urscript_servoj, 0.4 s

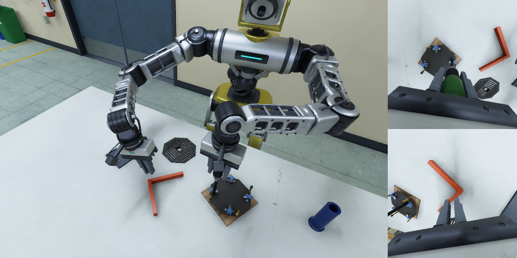R joints 61 45 -60 81 -96 86 29, 511 -233 83, 1 30 -95, 1 -95 -30, 10. L joints 86 8 -82 73 -96 95 54, 492 -5 157, 1 -1 -100, -17 -99 0, 36. Torso joints 365. Base. Camera 856 24 658, -70 -21 -68, -32 95 4
servoj([1.0728, 0.7852, -1.0431, 1.4082, -1.6702, 1.5056, 0.5055]) # right
rq_move(231) # right
servoj([1.4970, 0.1468, -1.4336, 1.2785, -1.6835, 1.6588, 0.9459]) # left
rq_move(171) # left
set_torso([0.365])
set_base([0.000, 0.000, 0.0000])

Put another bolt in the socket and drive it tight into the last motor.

servoj([1.0514, 0.8703, -1.0466, 1.4948, -1.7052, 1.5232, 0.7895]) # right
rq_move(208) # right
servoj([1.4968, 0.1468, -1.4341, 1.2787, -1.6844, 1.6585, 0.9463]) # left
rq_move(194) # left
set_base([0.000, 0.000, -0.0002])
